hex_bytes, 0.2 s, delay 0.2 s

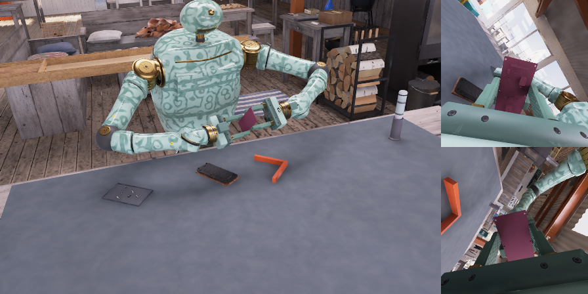R 54 577 1254, 88 0 48, -34 -70 63, 55. L 83 549 1239, -89 0 -47, -33 -70 63, 56. Base. Camera 1503, -2 47 88, 100 5 0

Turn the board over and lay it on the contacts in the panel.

8008008008008008008A38087FF8027FF7FA8138D6800800800
